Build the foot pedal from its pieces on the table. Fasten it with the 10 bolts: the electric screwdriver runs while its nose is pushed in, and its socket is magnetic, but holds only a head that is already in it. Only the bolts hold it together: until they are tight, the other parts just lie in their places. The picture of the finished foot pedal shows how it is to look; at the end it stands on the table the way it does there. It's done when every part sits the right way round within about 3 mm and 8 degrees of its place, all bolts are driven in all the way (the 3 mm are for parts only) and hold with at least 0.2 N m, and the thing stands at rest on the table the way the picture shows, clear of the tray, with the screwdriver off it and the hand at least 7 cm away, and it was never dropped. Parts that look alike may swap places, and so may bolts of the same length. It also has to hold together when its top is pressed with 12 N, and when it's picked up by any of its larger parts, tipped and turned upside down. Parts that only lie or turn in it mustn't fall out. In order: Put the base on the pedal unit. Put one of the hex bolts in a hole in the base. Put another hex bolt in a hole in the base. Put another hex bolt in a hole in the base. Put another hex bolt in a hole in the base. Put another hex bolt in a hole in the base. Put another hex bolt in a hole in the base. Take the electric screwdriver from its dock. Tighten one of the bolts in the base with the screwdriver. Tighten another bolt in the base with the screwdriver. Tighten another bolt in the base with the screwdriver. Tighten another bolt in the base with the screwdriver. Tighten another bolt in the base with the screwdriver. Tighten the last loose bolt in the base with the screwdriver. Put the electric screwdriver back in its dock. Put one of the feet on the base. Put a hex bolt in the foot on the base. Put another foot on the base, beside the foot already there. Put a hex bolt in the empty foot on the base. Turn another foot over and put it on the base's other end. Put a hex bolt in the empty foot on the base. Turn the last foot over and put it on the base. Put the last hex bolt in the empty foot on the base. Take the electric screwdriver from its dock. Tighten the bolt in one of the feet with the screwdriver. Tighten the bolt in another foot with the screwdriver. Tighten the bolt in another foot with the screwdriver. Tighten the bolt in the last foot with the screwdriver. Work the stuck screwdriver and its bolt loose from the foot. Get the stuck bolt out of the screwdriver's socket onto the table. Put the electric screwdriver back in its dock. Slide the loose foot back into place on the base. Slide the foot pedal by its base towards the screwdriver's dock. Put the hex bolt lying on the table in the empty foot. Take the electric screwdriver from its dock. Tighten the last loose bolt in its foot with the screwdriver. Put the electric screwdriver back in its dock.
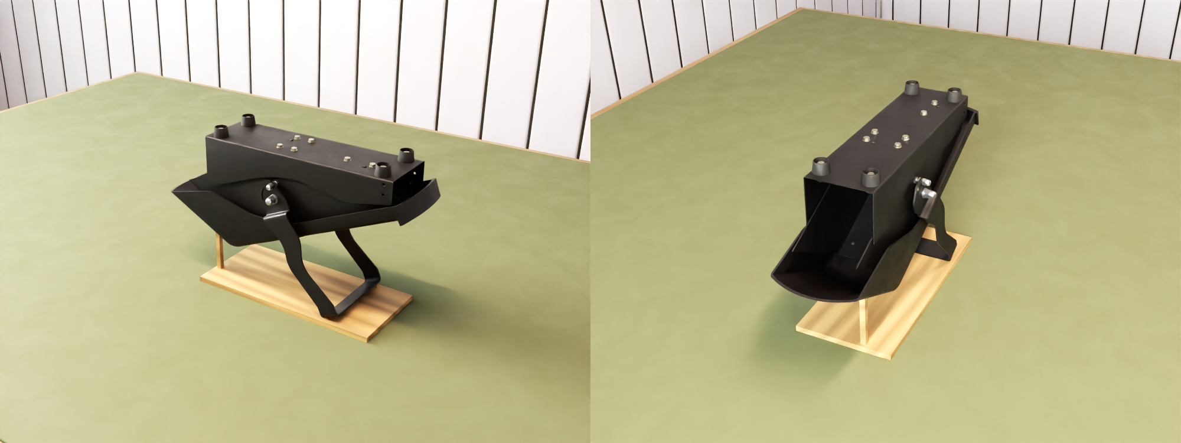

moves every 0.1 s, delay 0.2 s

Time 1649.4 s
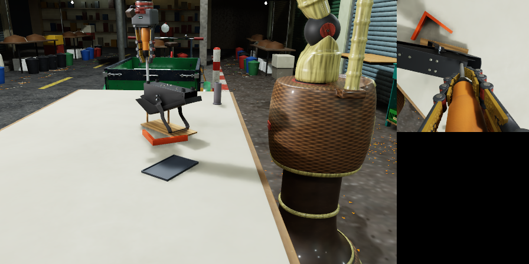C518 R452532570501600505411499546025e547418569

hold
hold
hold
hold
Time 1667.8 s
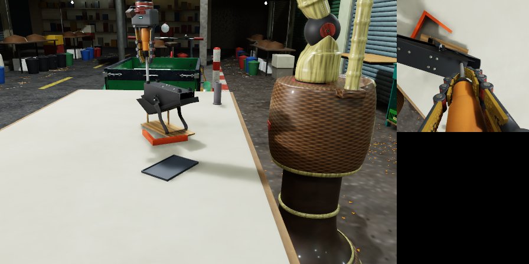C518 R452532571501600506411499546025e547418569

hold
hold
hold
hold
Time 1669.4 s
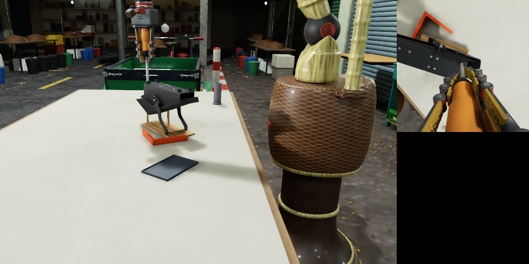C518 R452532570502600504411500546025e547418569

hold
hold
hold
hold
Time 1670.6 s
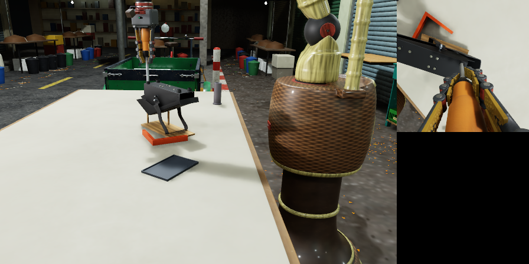C518 R452532570502600504411500546025e546418570

hold
hold
hold
hold
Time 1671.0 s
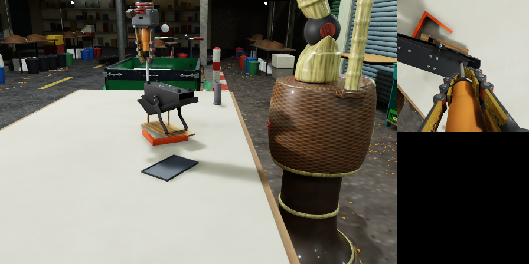C518 R452532570502600504411500546025e547418569

hold
hold
hold
hold
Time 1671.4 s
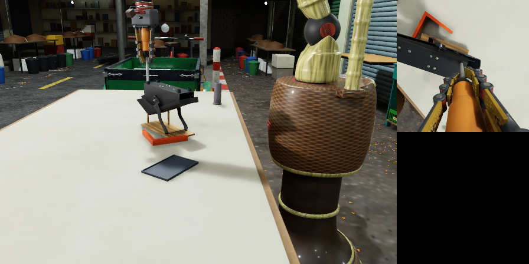C518 R452532570502600504411500546025e546418569

hold
hold
hold
hold
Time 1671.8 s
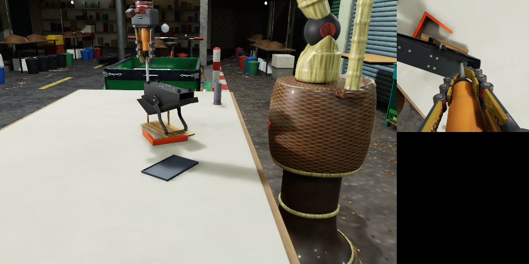C518 R452532570501600505411499546025e547418569

hold
hold
hold
hold
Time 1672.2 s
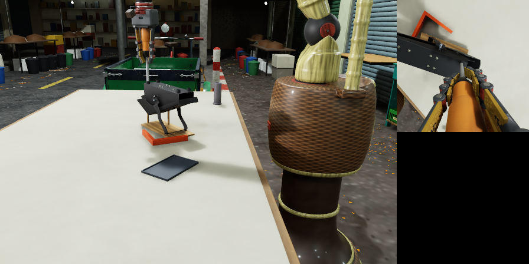C518 R452532570502600505411499546025e547418569

hold
hold
hold
hold
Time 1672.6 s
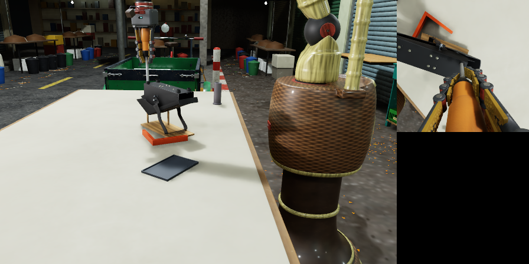C518 R452532570502600505411499546025e547418569

hold
hold
hold
hold
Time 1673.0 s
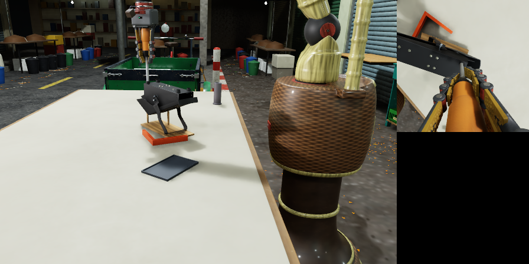C518 R452532570502600504411500546025e547418569

hold
hold
hold
hold
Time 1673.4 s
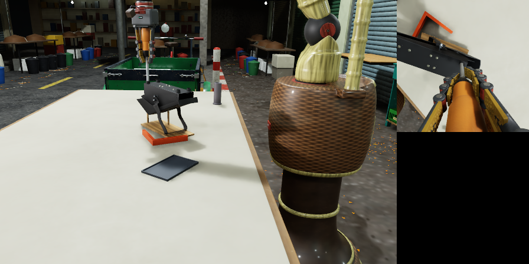C518 R452532570502600505411499546025e547418569

hold
hold
hold
hold
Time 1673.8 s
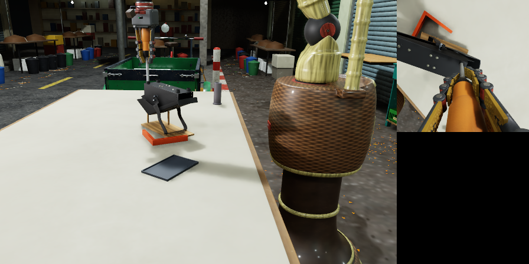C518 R452532570502600505411499546025e547418569

hold
hold
hold
hold
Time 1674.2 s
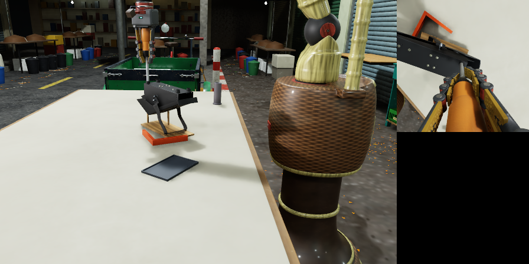C518 R452532570501600505411499546025e547418569

hold
hold
hold
hold
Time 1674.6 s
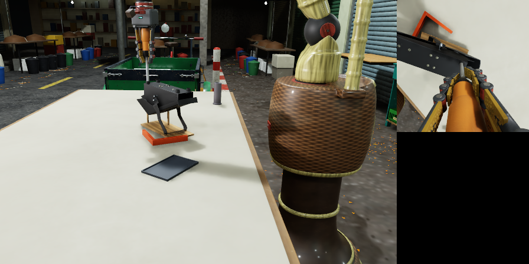C518 R452532570502600505411499546025e547418569

hold
hold
hold
hold
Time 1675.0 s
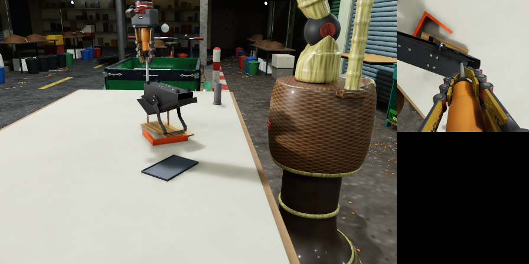C518 R452532570502600505411499546025e547418569

hold
hold
hold
hold
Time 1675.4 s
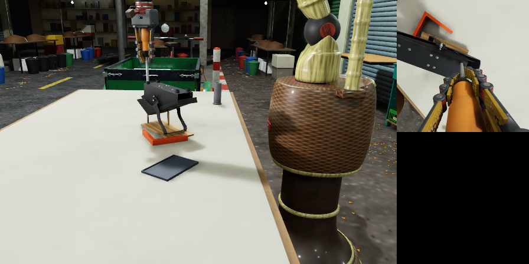C518 R452532570502600504411500546025e547418569

hold
hold
hold
hold
